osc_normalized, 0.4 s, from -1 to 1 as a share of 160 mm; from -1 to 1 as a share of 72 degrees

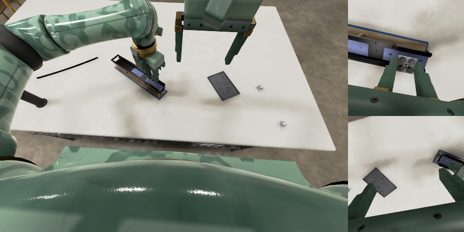R 408 -53 272, 0 0 -100, 0 100 0, 110. L 486 113 96, 0 1 -100, -57 -82 0, 30. Base. Camera 167 4 483, 36 2 -93, 7 -100 0

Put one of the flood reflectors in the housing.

[0.000, 0.000, 0.000, 0.000, 0.000, 0.000, -1.00, -0.016, 0.004, -0.101, -0.007, 0.000, 0.007, 0.53, 0.000, 0.000, 0.000]
